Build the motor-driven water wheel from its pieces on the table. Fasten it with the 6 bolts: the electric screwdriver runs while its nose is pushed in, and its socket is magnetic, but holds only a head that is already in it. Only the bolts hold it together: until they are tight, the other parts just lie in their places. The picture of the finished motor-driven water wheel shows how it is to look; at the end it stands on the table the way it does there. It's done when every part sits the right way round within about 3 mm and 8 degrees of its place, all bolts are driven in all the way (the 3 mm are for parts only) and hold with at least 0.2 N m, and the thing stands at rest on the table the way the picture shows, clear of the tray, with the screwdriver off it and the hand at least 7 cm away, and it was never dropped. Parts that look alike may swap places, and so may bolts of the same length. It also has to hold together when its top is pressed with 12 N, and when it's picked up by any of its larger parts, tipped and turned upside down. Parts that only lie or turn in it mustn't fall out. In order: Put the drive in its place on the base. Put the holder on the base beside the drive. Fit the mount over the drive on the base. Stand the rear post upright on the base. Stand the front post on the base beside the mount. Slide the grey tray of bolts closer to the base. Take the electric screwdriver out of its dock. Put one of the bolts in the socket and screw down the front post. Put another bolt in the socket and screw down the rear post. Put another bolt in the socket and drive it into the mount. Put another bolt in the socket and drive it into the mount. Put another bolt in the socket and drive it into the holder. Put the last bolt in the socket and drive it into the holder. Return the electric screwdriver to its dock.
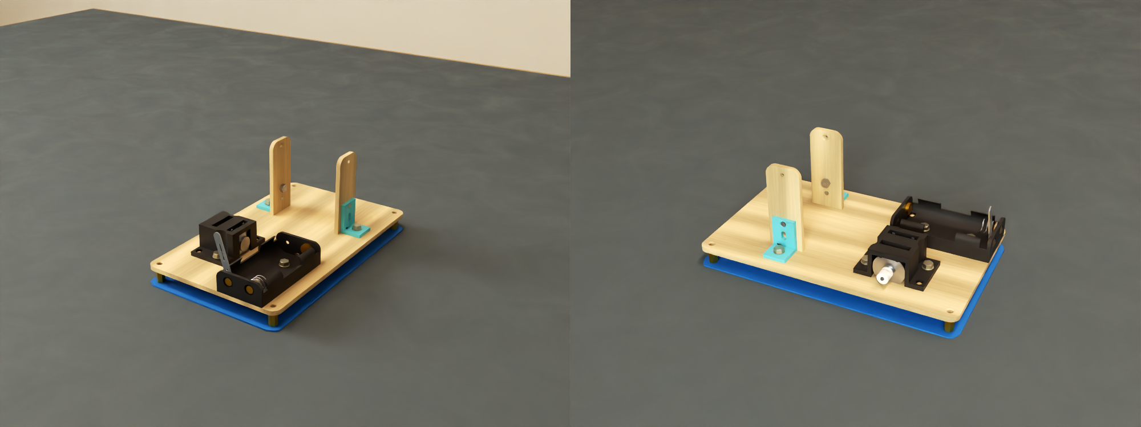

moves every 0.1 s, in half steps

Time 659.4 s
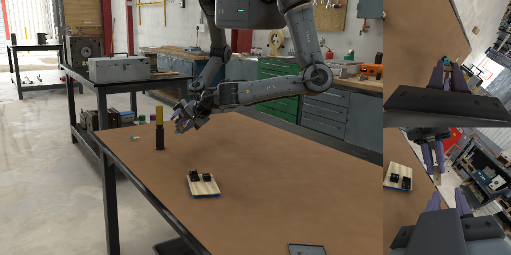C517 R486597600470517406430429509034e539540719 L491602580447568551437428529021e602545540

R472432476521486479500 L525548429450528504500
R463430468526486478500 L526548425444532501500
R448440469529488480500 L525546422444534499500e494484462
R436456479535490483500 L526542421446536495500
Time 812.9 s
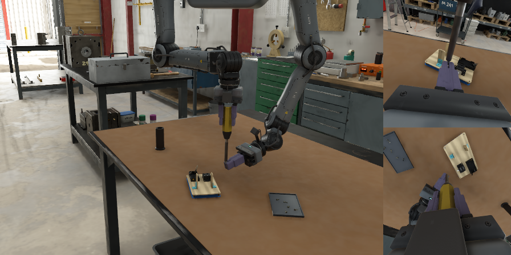C517 R533587552500600501403500526032e476534620 L533627552416527453451501587002e612531588

R501502502500544500500
R501502502500544500500
R498500501500544500500
R498500501500544500500
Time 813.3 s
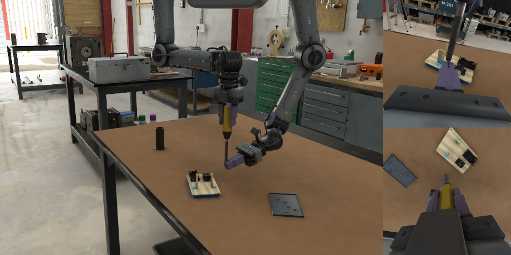C517 R533587552500600500418500557032e476534619 L533627552416527453452501587002e612531588

R497500499500544500500
R499500498500542500500
R502502499500544500500
R502502499500544500500
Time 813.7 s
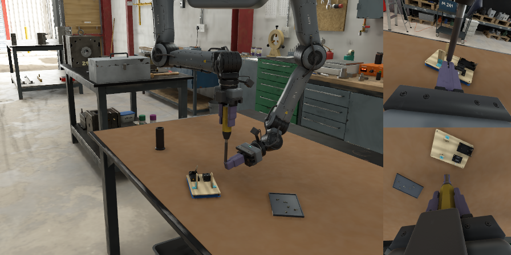C517 R533588552499600500439499579032e476534617 L533627552416527453451501587002e612531588

R502498499499542498500
R503498501499544498500
R503498501499544498500
R502498499499544498500
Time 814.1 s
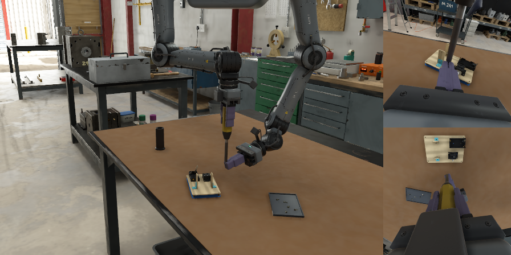C517 R533588552500600500469500595032e476533616 L533626552416527453451501587001e612531588

R500498500499544498500
R500498500499544498500
R500500500500544500500
R501500497500532500500
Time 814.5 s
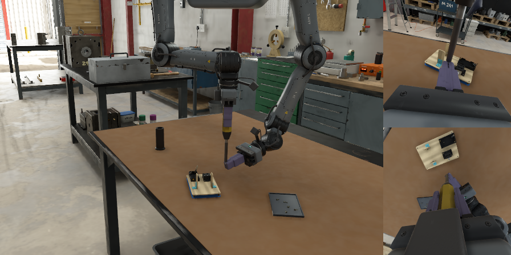C517 R533588552500600500505500600032e476533614 L533627552416527453451501587001e612531588

hold
R500498500499498498500
hold
hold
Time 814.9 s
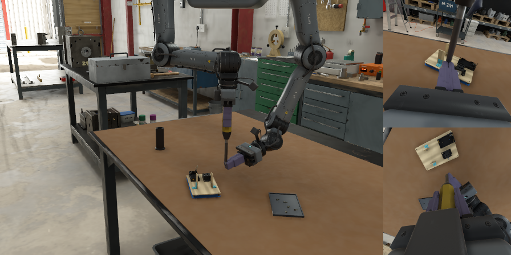C517 R533588552500600500507500600032e477533614 L533627552416527453451501587001e612531588

hold
hold
R502498499498500501500
hold
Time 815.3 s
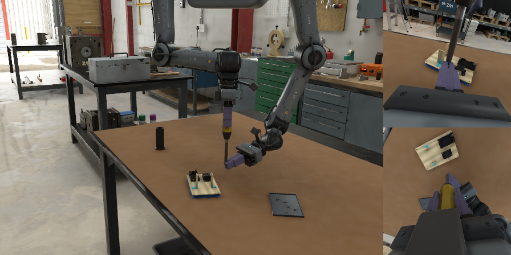C517 R533588552499600500507500600032e476533613 L533626552416527453451501587002e612531588

hold
hold
hold
R500498500
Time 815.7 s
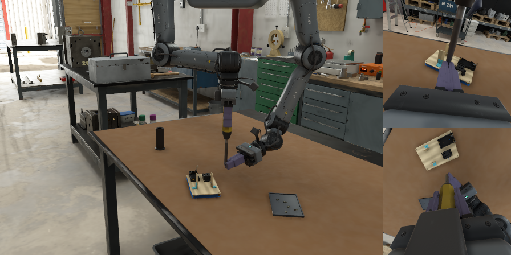C517 R533588552499600500507500600032e476533613 L533626552416527453451501587002e612531588

hold
R501498502
hold
hold
hold
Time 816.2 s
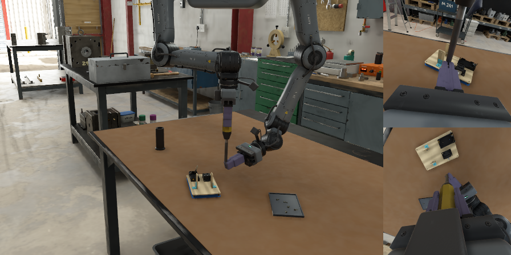C517 R533588552499600500507500600032e476533613 L533626552416527453451501587002e612531588

hold
hold
hold
hold
hold
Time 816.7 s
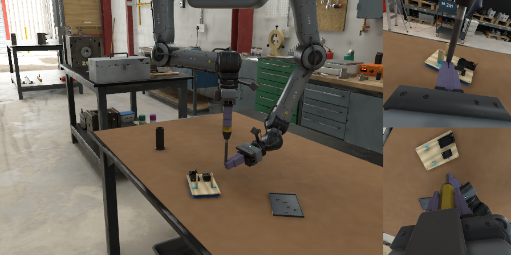C517 R533588552500600500507500600032e476533613 L533626552416527453451501587002e612531588

hold
R499496498
hold
hold
